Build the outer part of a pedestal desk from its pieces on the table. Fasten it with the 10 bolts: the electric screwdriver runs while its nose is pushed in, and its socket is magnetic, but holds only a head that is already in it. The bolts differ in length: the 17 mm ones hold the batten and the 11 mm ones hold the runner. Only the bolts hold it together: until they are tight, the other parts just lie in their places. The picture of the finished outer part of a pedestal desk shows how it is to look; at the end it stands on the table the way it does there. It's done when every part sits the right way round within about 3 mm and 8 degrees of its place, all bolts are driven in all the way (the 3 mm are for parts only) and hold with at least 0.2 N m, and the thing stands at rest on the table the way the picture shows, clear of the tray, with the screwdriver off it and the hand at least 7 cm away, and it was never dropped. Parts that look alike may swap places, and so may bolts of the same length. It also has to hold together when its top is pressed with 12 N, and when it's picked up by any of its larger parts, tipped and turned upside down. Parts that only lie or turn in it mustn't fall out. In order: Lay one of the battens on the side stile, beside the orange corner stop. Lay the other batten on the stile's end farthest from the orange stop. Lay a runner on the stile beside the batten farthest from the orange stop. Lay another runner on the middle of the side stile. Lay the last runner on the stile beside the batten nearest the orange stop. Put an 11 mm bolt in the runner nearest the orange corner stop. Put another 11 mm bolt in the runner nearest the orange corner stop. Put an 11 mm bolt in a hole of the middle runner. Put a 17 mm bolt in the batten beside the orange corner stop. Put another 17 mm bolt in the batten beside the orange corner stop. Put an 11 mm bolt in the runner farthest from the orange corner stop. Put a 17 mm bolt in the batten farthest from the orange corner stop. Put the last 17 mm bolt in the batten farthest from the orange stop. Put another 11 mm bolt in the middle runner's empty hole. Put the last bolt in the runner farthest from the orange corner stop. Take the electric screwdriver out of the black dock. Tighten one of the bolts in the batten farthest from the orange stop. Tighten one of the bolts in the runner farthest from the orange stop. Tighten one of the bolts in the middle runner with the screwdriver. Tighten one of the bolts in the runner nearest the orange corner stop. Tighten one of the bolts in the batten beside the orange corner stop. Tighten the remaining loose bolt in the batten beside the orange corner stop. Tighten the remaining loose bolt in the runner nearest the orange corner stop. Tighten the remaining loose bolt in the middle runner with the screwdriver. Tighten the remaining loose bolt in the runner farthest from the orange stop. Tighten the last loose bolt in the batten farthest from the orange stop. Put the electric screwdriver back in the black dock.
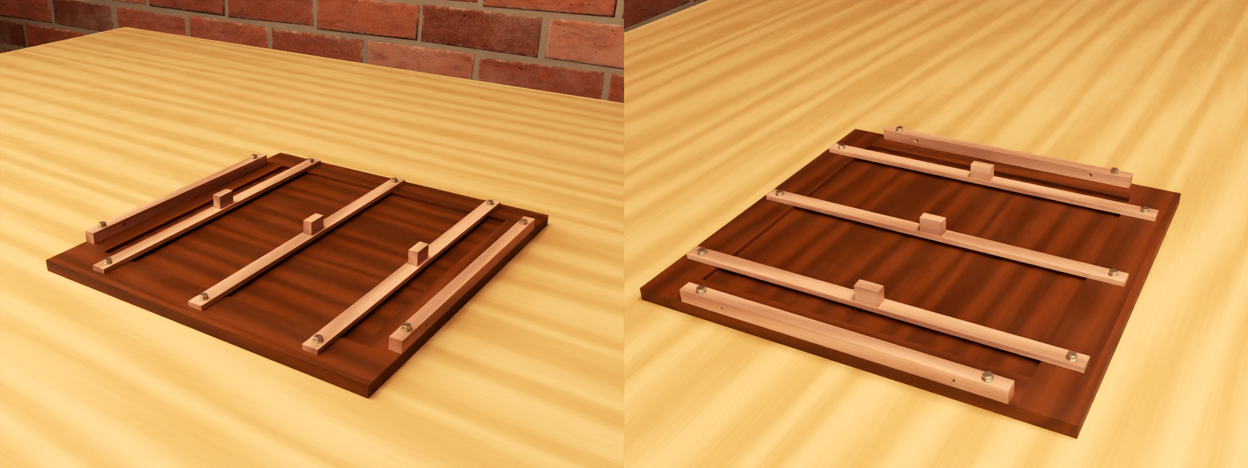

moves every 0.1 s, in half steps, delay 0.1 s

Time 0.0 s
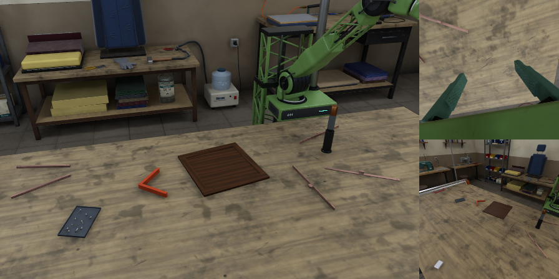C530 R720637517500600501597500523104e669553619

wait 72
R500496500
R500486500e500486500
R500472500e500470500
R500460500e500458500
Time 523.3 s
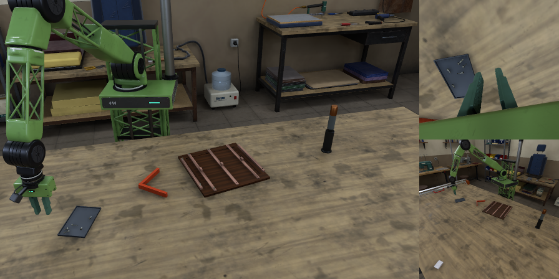C530 R354703473500600499400500504026e366540531

B507471505
B505476504
B504482503
B503488502
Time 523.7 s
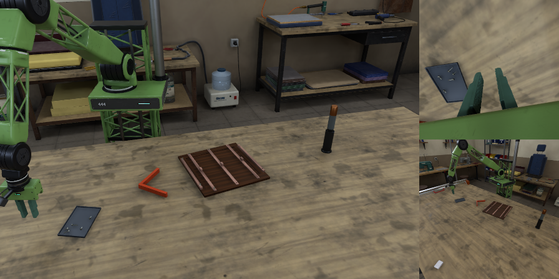C530 R345703470500600499400500502026e356540527

B502494501
hold
hold
hold
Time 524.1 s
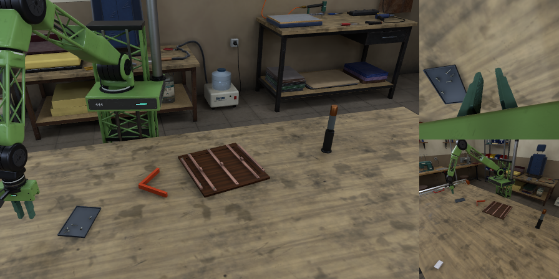C530 R344703469500600499400500502026e353540526

hold
hold
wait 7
R503498500500498497500
R507496499500492494500
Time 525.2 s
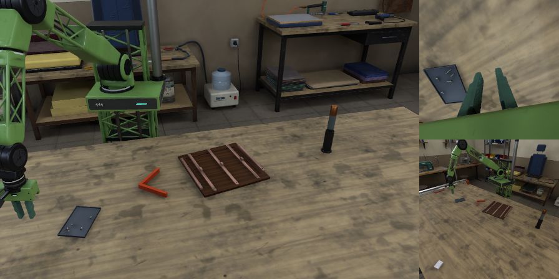C530 R344703469500600499400500502026e353540526

R513494497499482490500
R520490498501474483500
R527488500501466477500
R528488499502462475500
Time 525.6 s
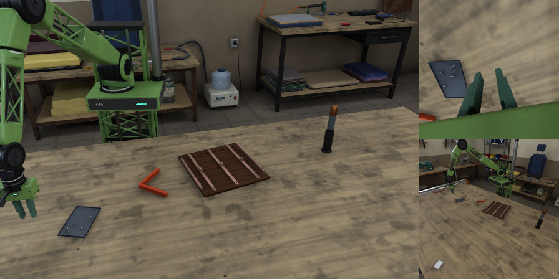C530 R346702468508600499401508490026e352539527

R531488499500458473500
R533488501499454469500
R537486502499450466500
R540488503500446463500
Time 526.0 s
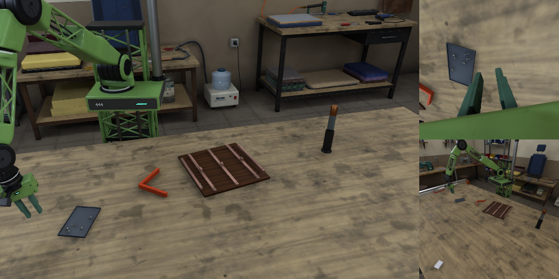C530 R353699469526596505412526461026e349541526

R541488504500442460500
R541490504501440459500
R539492505501440459500
R541496507500442460500
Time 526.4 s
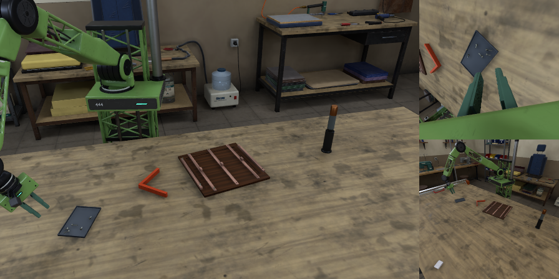C530 R361696469547586520446546430026e346548522

R538496507500442460500
R535498507501440459500
R532500509501440459500
R529502509501440462500
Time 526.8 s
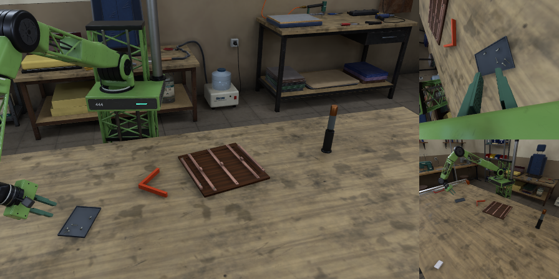C530 R369695470556571542495554416026e348561515

R528504507501440462500
R529508506501440462500
R528510507501440462500
R525512507501440462500
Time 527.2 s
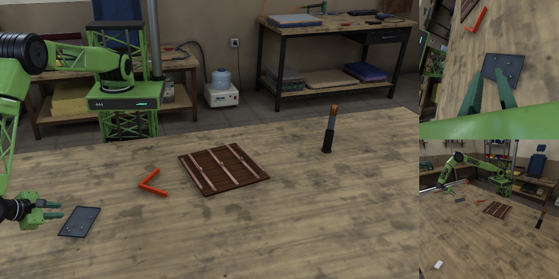C530 R375696472551556566546548425026e355575507

R524518506501440462500
R522520504501440462500
R521520503502440463500
R520526501501442465500
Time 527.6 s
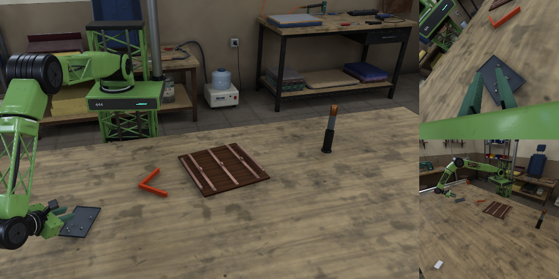C530 R380699473532544584584528454026e367589502

R518530500501446467500
R513532499502458475500
R510536499501470480500
R504530502501484489500
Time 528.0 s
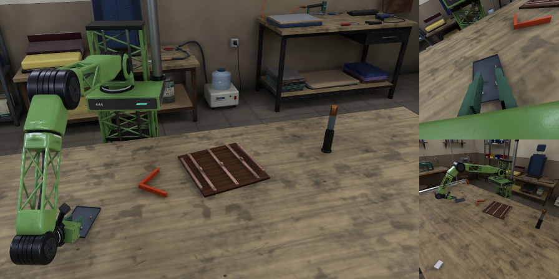C530 R384705473508539592599506489026e379600498

R504520502
R500512500
hold
hold
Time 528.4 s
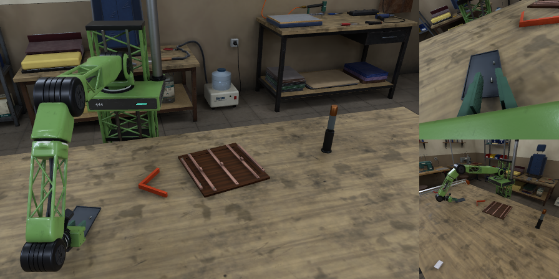C530 R385710473503538592600501496026e381605497

hold
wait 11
R500500500500500500495
R500504503
R500510506500498500491
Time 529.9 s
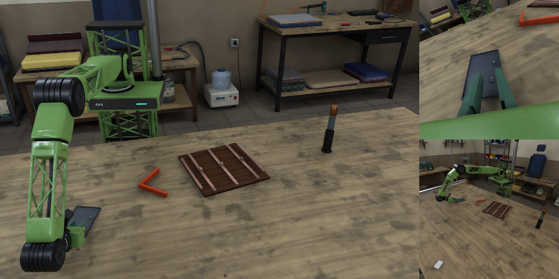C530 R385710473503538592600501496023e381604497

R499518508
R499524511
R498522510
R500516506
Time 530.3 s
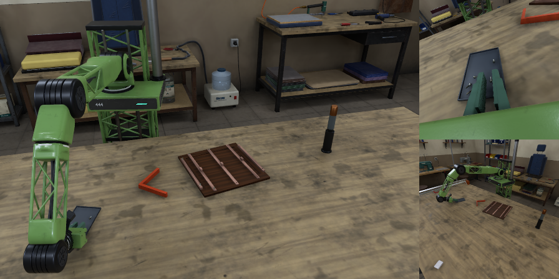C530 R385713474502538592600501497014e382606497

R501512502
R501508502500500500503
hold
R500504500500500500486
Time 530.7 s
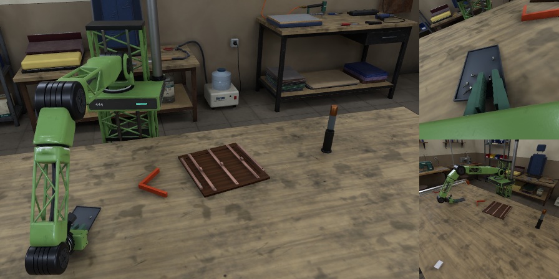C530 R385715475502538592600501497014e382607497

hold
hold
hold
hold
